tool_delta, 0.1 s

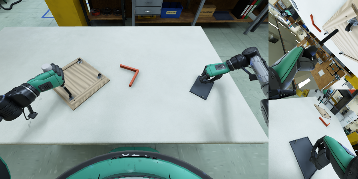R 402 530 390, -7 100 0, -100 -7 5, 0, tips 19 40 106, 20 52 108, 6 45 63, -11 43 56, -22 42 51. L -341 368 350, -27 9 96, -95 -17 -25, 0, tips 35 -64 102, 20 -38 67, 5 -37 67, -9 -33 62, -22 -32 59. Base. Head 0 52. Camera 561, 0 84 54, 100 0 0

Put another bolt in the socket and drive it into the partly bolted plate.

R500502514500501492500t501506497i501495497m500500500r500500500l500500500 L500500500500500500500t500499500i500492490m500491495r498491493l499490488 B500500500 E500500
